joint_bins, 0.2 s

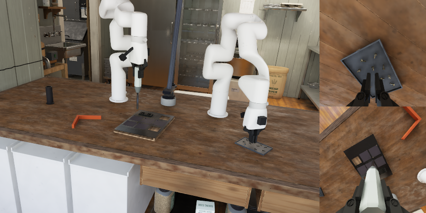R joints 50 -9 -12 116 -2 73 72, 407 -72 292, 0 1 -100, -55 -84 0, 34. L joints -23 6 -5 146 1 24 -176, 418 518 45, 6 4 -100, -53 85 0, 9. Camera 1652 373 604, -91 -24 -35, -27 96 5

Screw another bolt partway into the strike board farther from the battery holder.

128 128 128 128 128 128 128 0 128 128 128 128 128 127 128 27
